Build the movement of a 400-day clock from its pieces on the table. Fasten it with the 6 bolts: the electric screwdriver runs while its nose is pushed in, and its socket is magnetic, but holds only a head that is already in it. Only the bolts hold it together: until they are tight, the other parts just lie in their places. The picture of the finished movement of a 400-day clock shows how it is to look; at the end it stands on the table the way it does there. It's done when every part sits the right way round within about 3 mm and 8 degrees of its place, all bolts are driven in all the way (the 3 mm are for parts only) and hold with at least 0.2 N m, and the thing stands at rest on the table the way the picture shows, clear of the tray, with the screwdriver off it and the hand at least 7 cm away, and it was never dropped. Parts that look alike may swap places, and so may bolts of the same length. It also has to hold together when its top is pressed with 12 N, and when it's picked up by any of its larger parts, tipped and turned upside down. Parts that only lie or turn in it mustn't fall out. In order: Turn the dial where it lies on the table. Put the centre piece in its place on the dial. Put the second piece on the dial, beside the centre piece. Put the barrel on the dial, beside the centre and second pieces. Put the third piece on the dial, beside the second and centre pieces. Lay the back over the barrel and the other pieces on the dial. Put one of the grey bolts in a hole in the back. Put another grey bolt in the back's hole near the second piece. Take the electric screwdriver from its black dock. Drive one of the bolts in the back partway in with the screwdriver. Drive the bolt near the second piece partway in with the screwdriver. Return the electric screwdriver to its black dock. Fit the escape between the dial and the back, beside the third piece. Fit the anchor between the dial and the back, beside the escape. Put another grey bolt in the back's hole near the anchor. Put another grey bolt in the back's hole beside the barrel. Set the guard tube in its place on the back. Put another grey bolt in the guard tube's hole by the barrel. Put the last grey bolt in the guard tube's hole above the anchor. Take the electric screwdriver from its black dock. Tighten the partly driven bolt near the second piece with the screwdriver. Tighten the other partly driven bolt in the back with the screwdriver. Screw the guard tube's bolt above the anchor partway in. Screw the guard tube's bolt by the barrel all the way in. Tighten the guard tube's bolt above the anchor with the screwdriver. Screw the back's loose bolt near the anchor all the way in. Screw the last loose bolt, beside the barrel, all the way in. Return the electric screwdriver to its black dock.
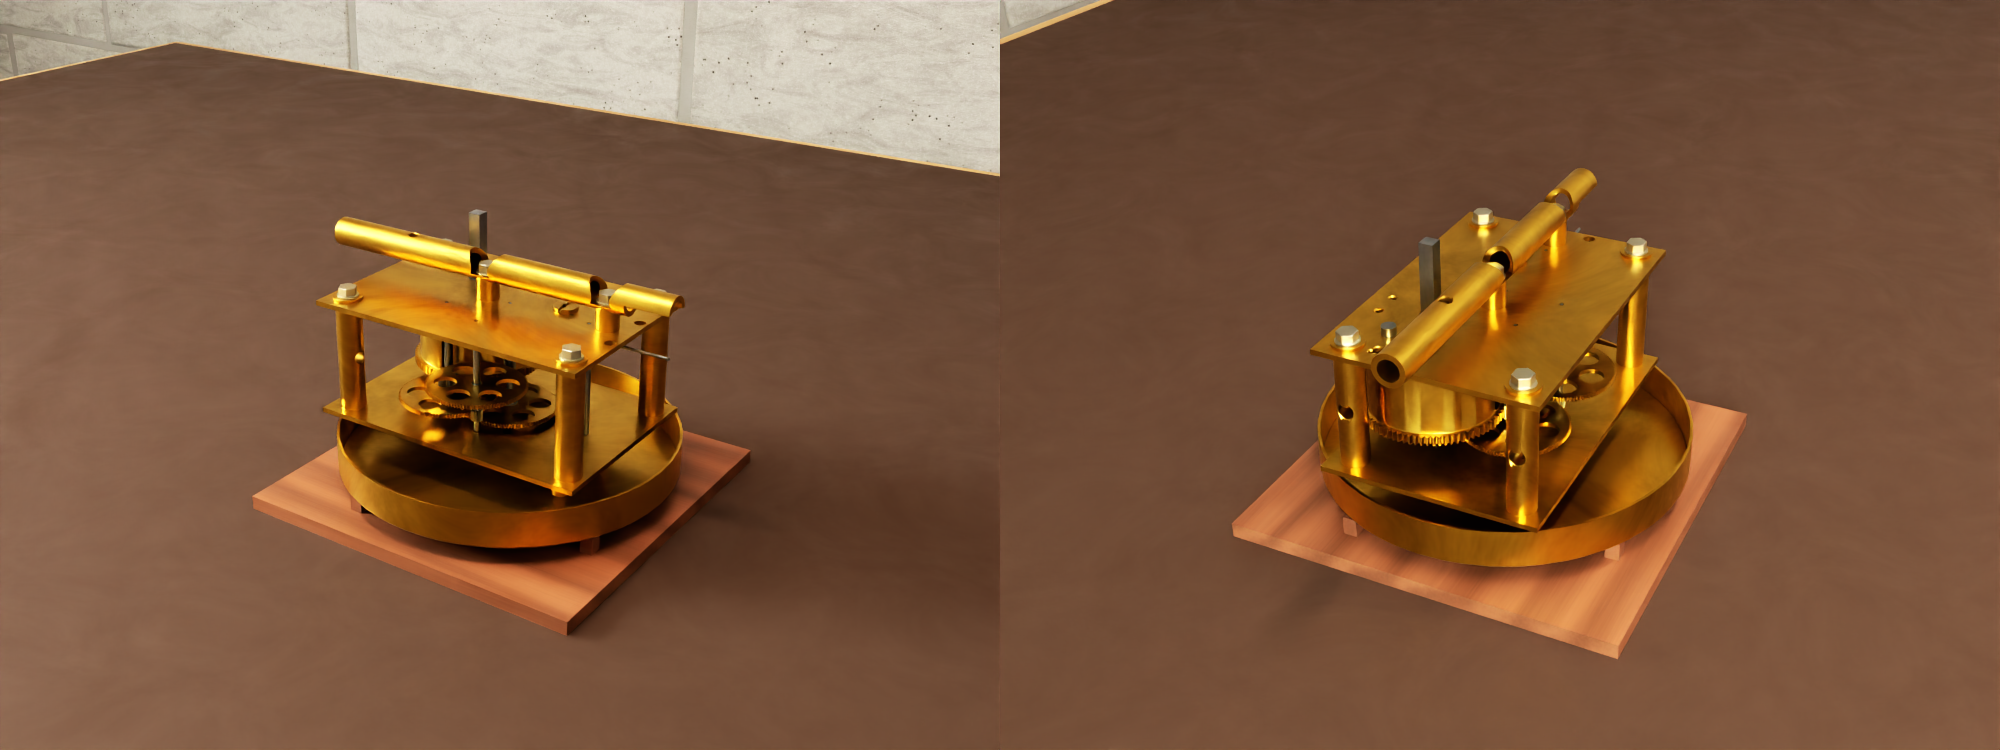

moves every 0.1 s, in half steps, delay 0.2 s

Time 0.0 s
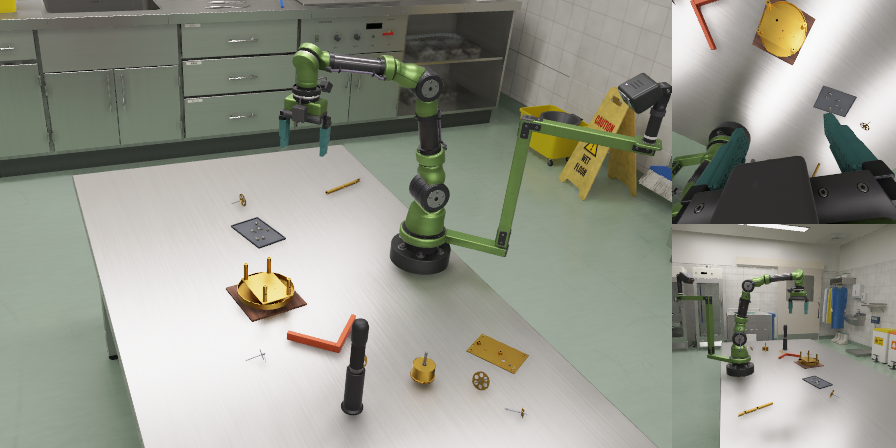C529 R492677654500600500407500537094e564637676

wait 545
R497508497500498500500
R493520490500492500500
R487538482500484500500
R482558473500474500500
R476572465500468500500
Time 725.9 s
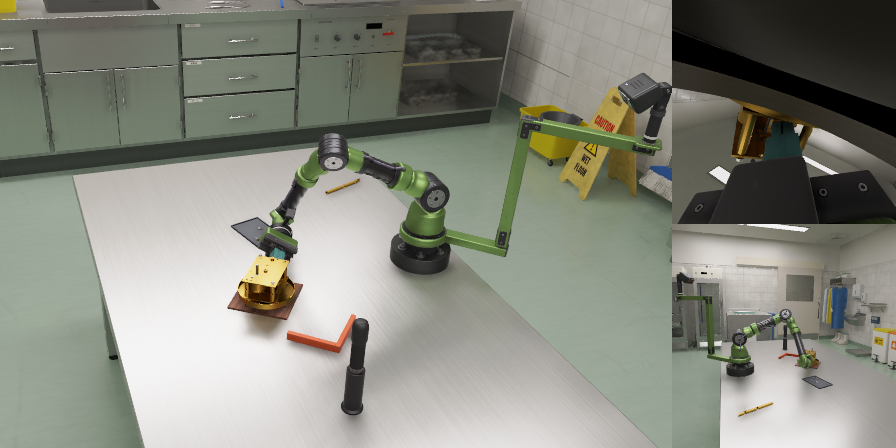C529 R477754633499515401587549507001e510680661

hold
hold
Re500492517
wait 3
R500502500
hold
hold
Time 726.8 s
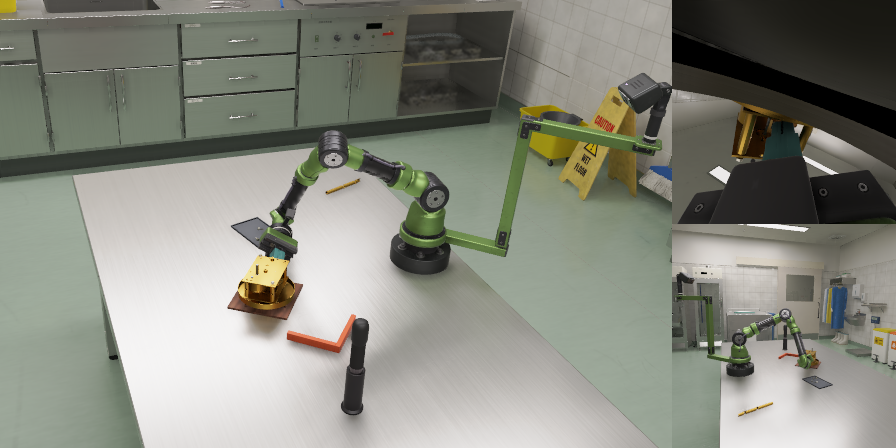C529 R477754633499515401587549507001e510679663

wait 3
Re500496508
hold
hold
R500500500500504497500
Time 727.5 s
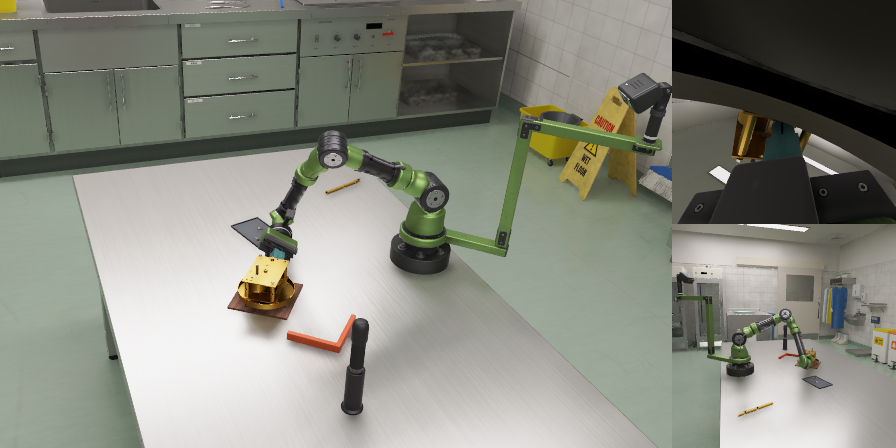C529 R477754633499515401587549507001e510679664

R499500501497506494500
R497500500496508493500
R497500500497510492500
R499500501497508492500
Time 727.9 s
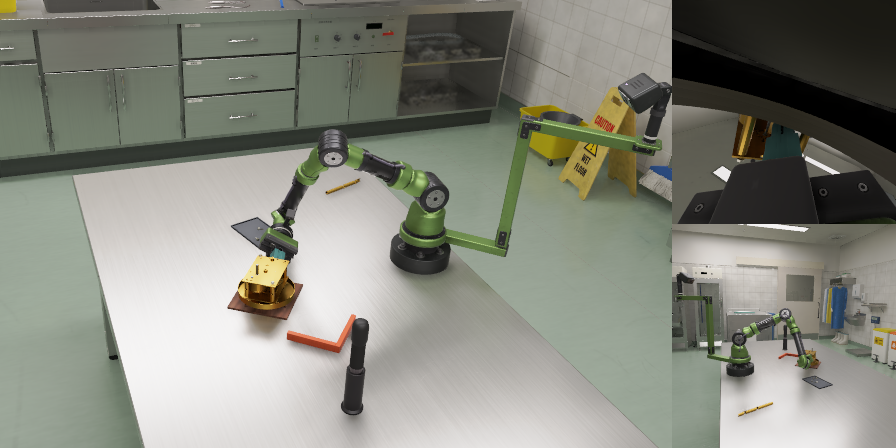C529 R477754633497514401588547504001e510679664

R499500501497506494500
R500500500497508494500
R500500500497508494500
R501500501496508493500
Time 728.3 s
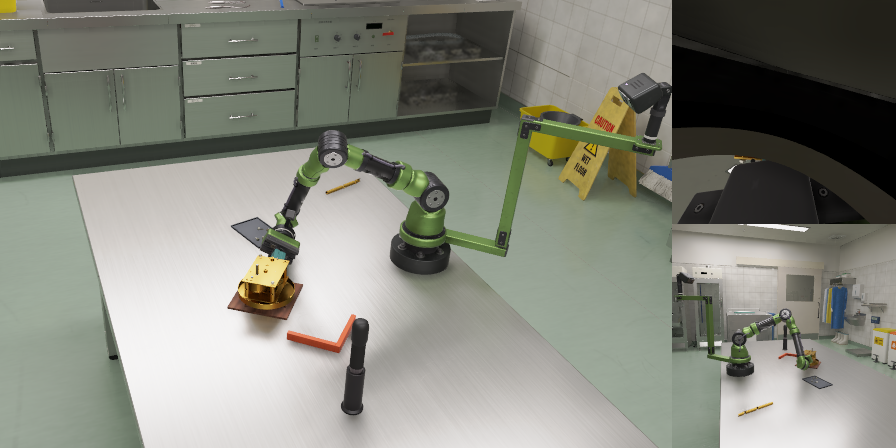C529 R477754633492512401591542498001e510679664

R501500501496508493500
R499500501497508492500
R499500501499506493500
hold
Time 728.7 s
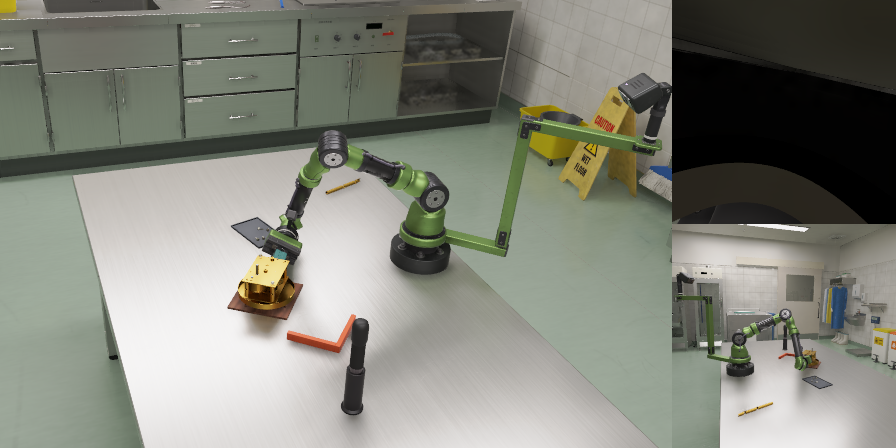C529 R477754633486510402592538490001e510679664

R501500501
hold
R501500501500500500500
hold
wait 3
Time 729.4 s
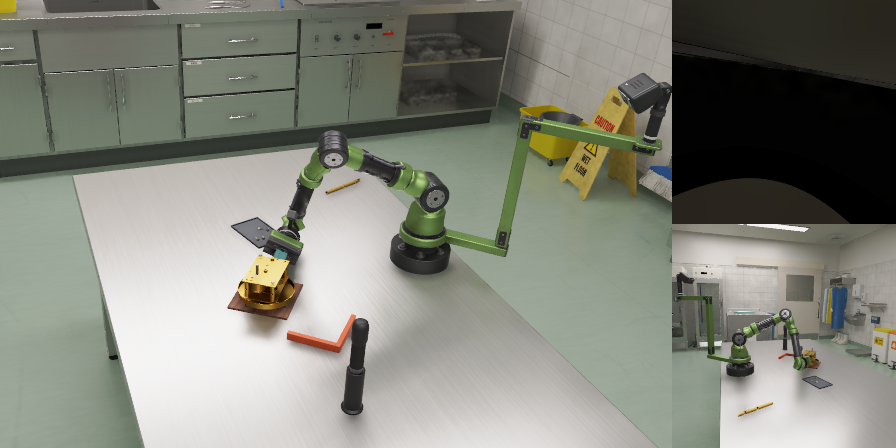C529 R476754633483509402593535487001e510679663

hold
hold
hold
hold
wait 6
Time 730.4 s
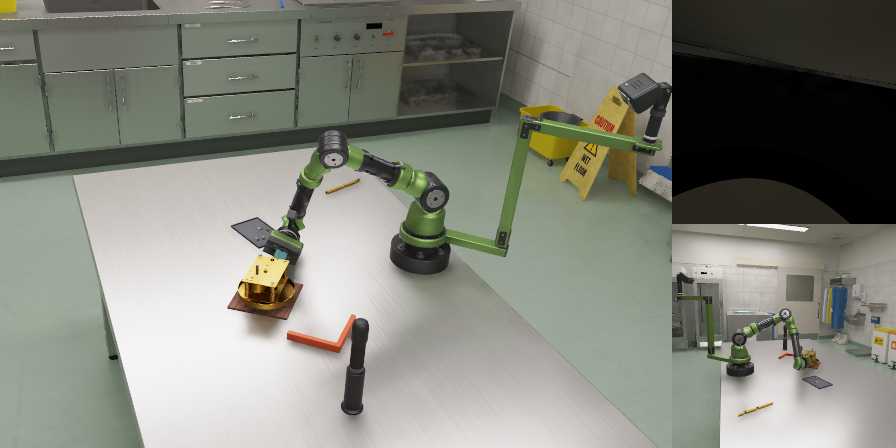C529 R476754633483509402593535487001e510679663

hold
hold
hold
hold
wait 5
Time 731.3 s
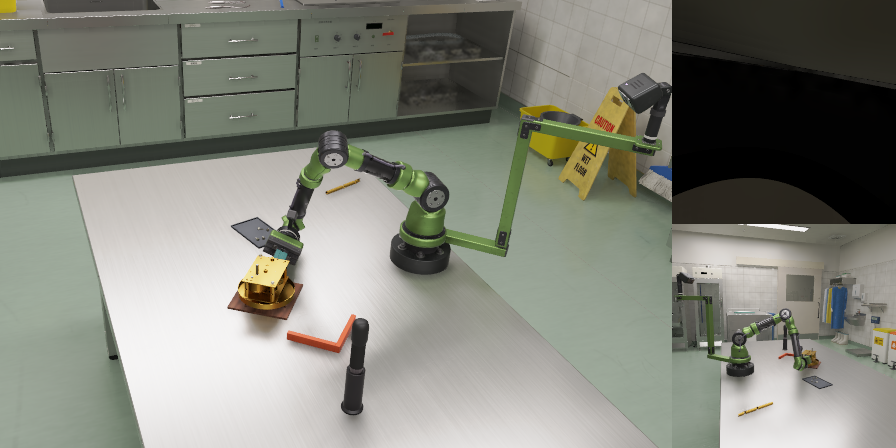C529 R476754633483509402593535487001e510679663

hold
hold
hold
hold
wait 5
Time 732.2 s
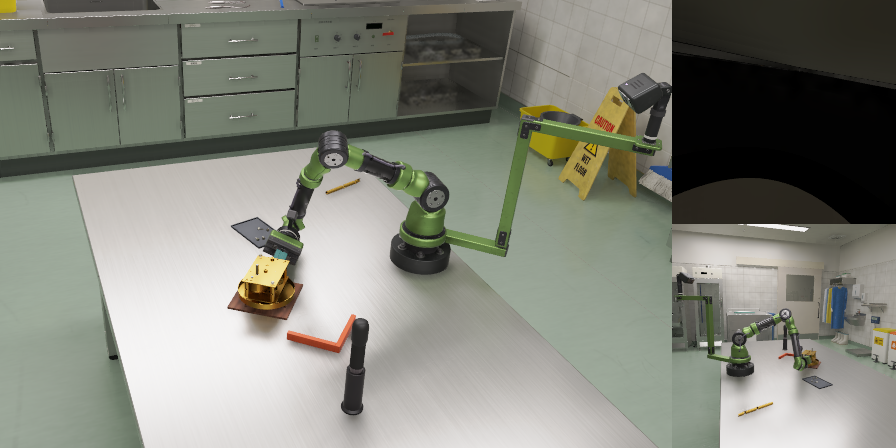C529 R476754633483509402593535487001e510679663

hold
hold
hold
hold
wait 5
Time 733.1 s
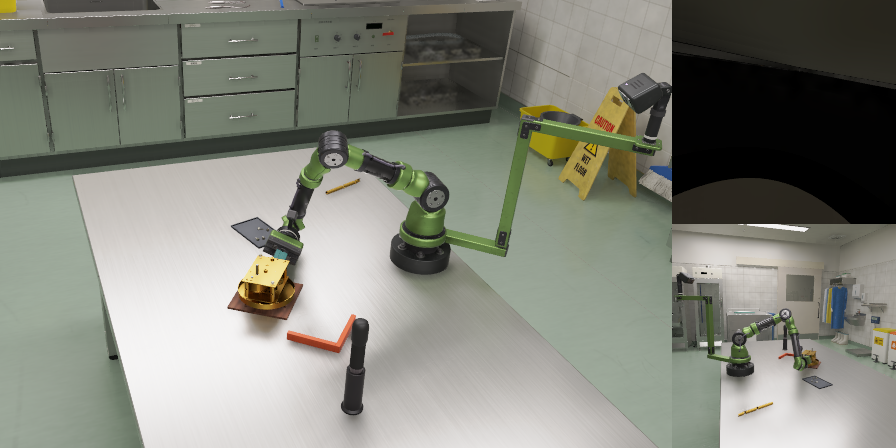C529 R476754633483509402593535487001e510679663

hold
hold
hold
hold
hold
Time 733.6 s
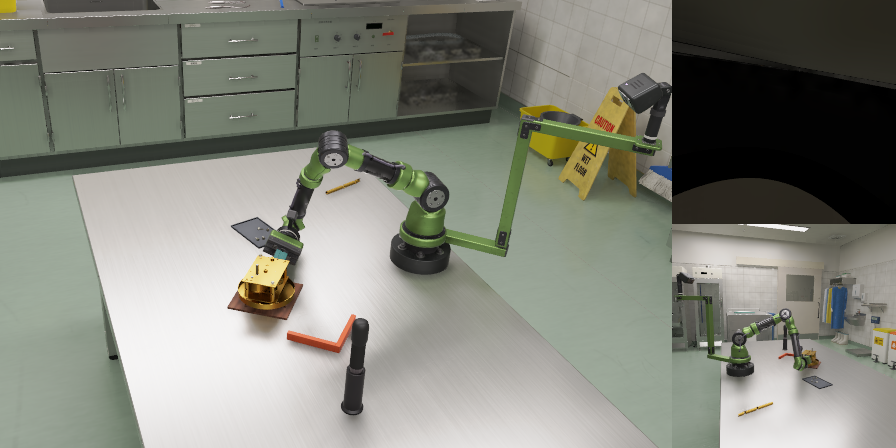C529 R476754633483509402593535487001e510679663

hold
R501500501500502497500
R501500501499506496500
R501500501497506494500
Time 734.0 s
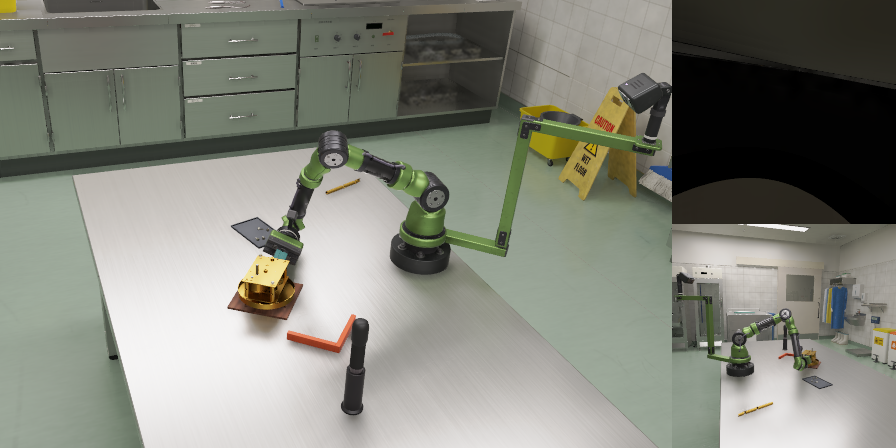C529 R476754633483509402593535487001e510679663

R499500501497506492500
R499500501497506492500
R499500501499506493500
R500500500499506493500
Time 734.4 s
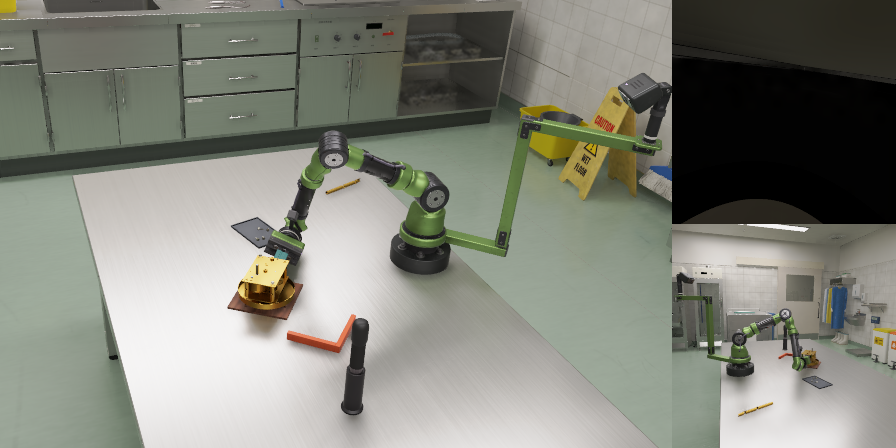C529 R476754633479508403593531483001e510679663

R501500501497504494500
R500500500497504494500
R500500500499506493500
R500500500499506493500
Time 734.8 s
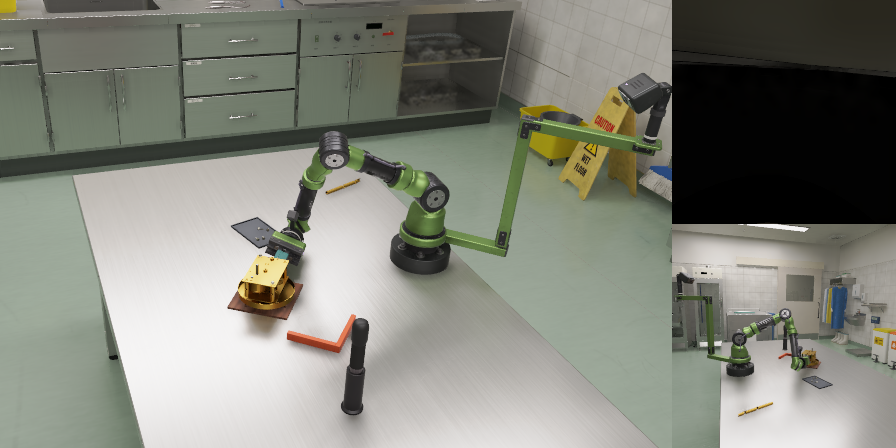C529 R476754633475507403594526478001e510679662

R500502500499506493500
R501502499499506493500
R501502499499506493500
R501502499499506493500
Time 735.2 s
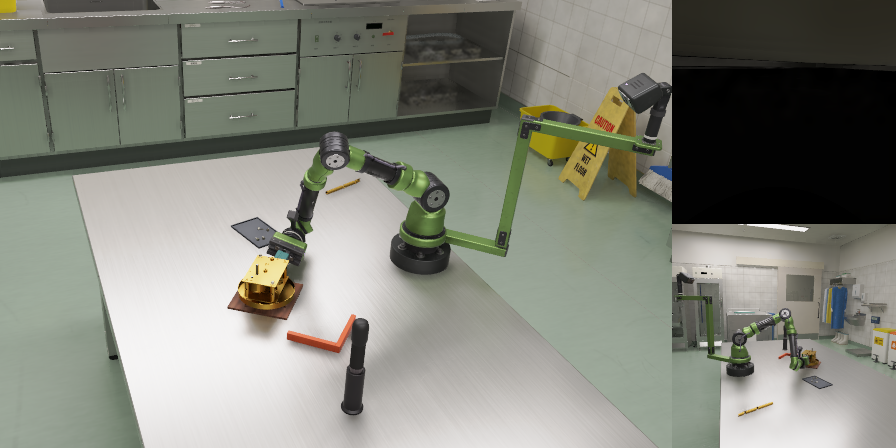C529 R476754633471507405594521473001e511679661

R500500500499506493500
R499500499501506493500
R499500499501506493500
R500502500499506493500
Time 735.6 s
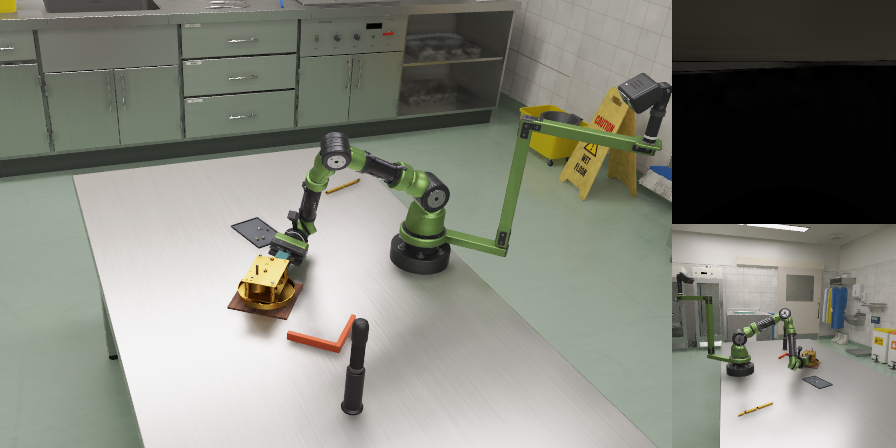C529 R475754633466508406593517468001e511679659

R499502501499506493500
R497502500499504493500
R497502500500504492500
R500502500500504492500
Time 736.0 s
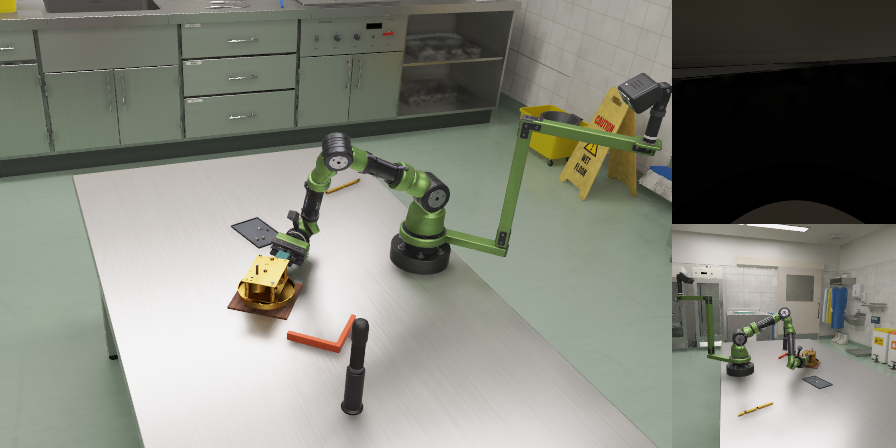C529 R475754633462509408592512463001e512678657

R500500500501502490500
R500500500501500490500
R499502501501500493500
R499502501501502493500
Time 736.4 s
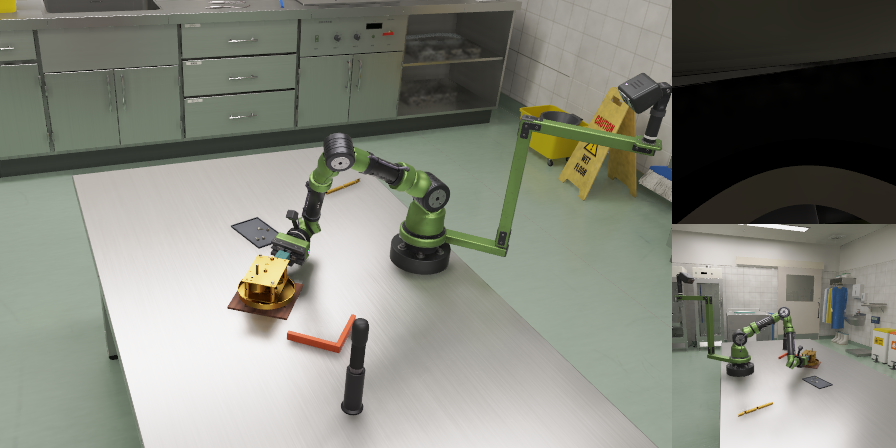C529 R475754633461512409592506461001e514677655

R499502501501502490500
R499500501
hold
hold
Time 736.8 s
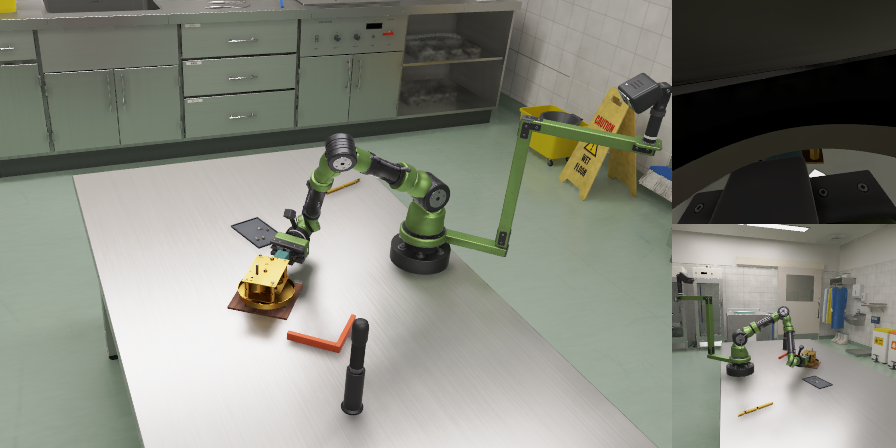C529 R475754633461514409592500460001e515677653

hold
hold
hold
hold
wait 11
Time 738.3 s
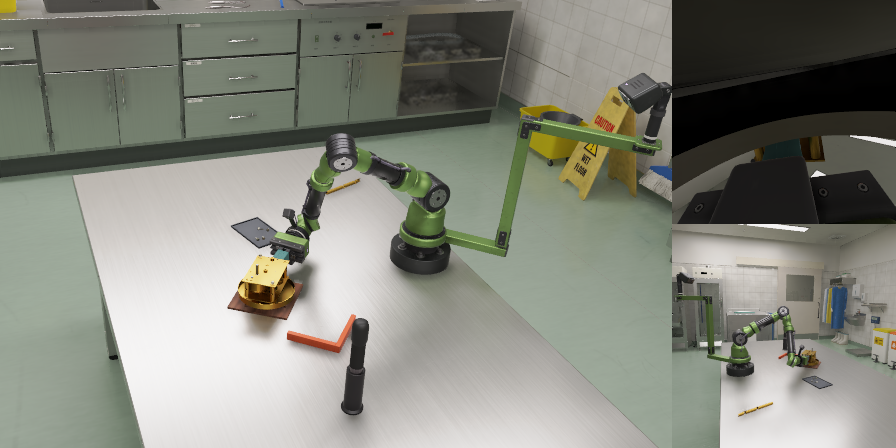C529 R474754633461515409592500460001e515676653

hold
hold
hold
hold
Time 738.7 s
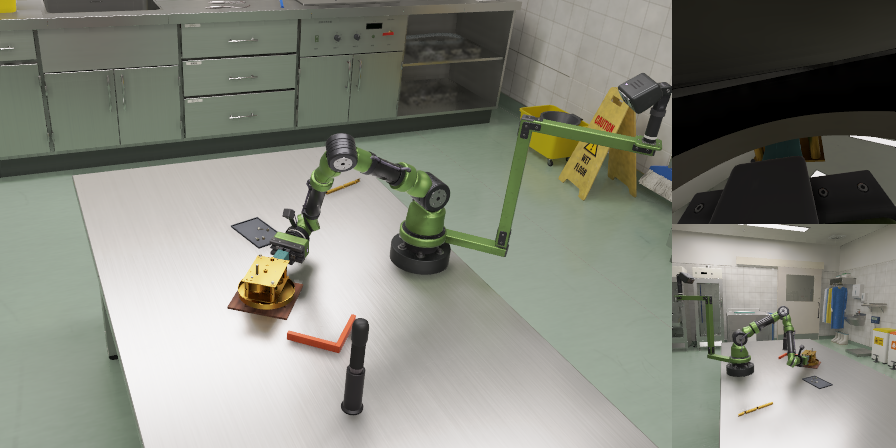C529 R474754633461515409592500460001e515676653

hold
hold
hold
hold
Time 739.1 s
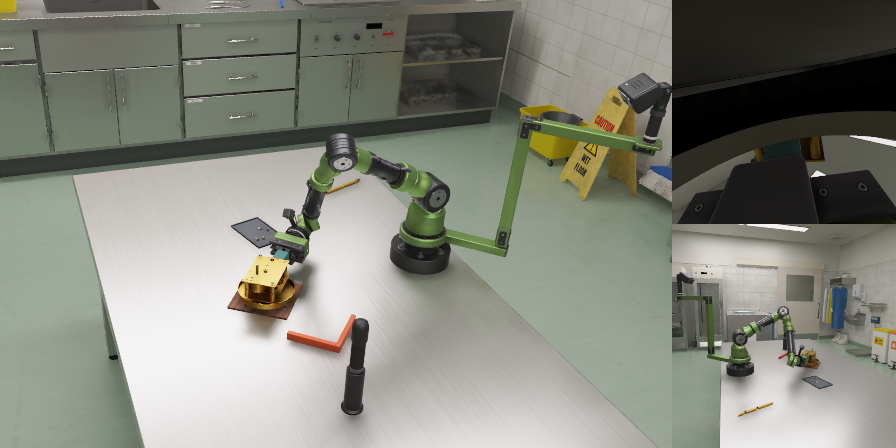C529 R474754633461515409592500460001e515677653

hold
hold
hold
hold
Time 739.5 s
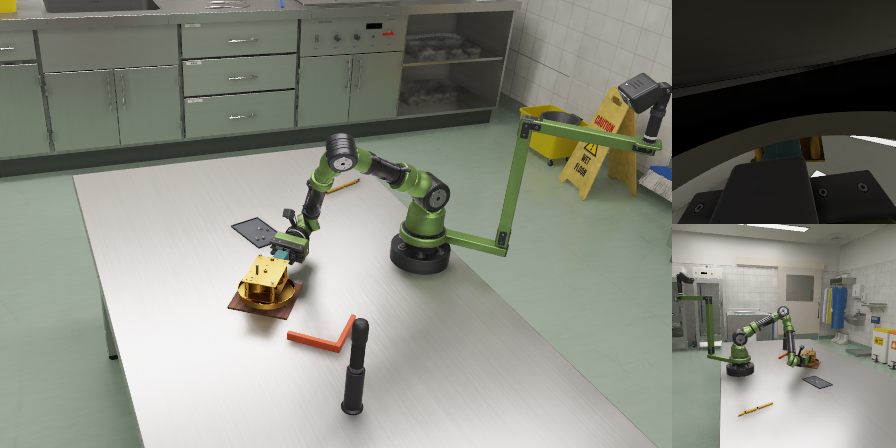C529 R474754633461515409592500460001e515677653

hold
hold
hold
hold
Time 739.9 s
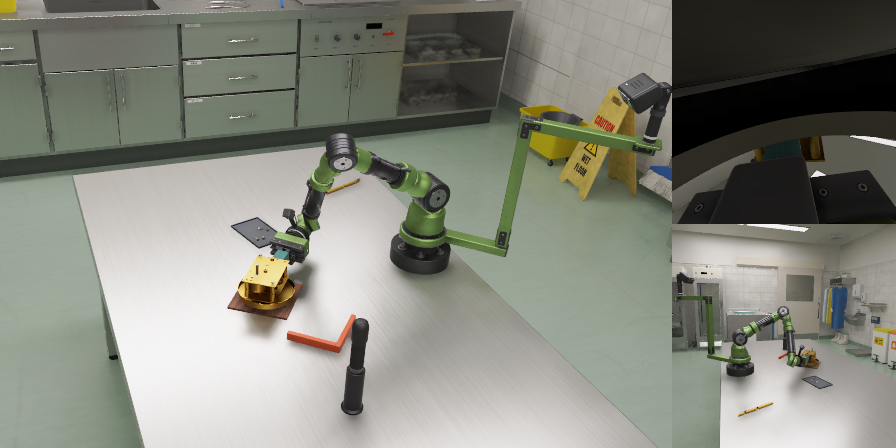C529 R474754633461515409592500460001e515677653

hold
hold
hold
hold
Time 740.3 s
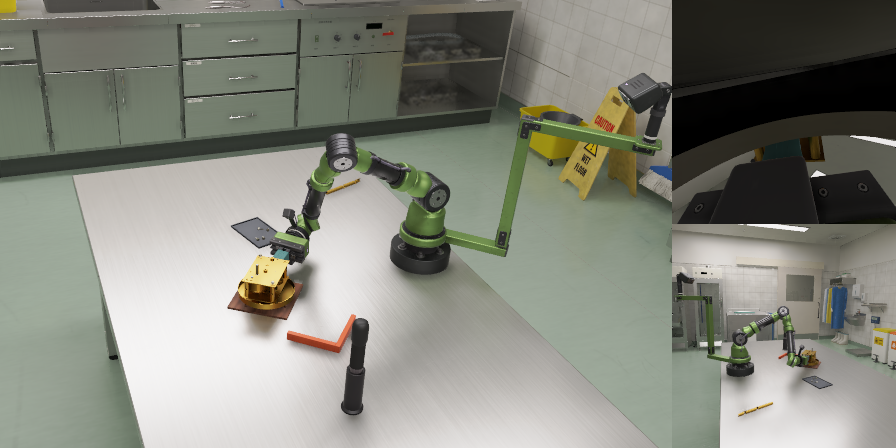C529 R474754633461515409592500460001e515677653

hold
hold
hold
hold
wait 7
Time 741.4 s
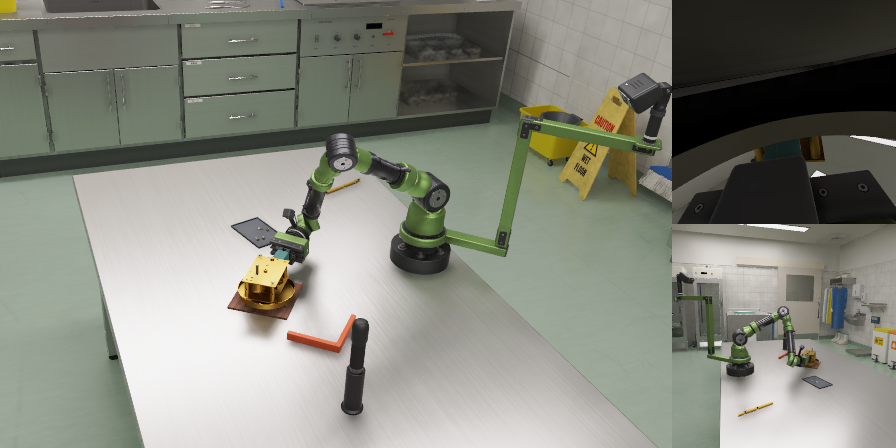C529 R474754633461515409592500460001e515676653

hold
hold
hold
hold
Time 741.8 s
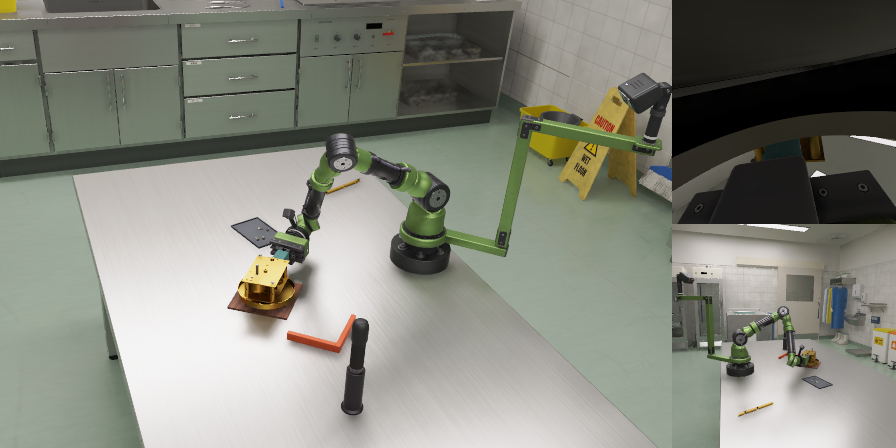C529 R474754633461515409592500460001e515676653

hold
hold
R500500500500500500514
R500500500500500500507
